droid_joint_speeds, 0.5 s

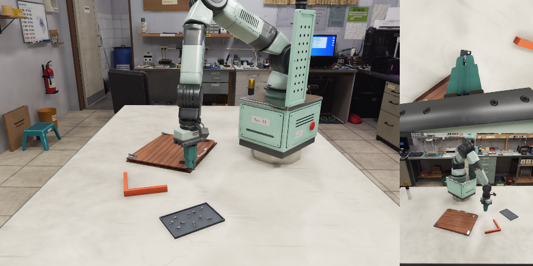R joints -58 54 28 113 -55 27 131, 72 399 67, 0 0 -100, 8 100 0, 3. Camera -596 1012 487, 67 -66 -33, -70 -72 1

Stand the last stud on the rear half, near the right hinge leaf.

[0.33, 0.04, -0.08, -0.16, 0.21, 0.02, 0.07, 1.00]
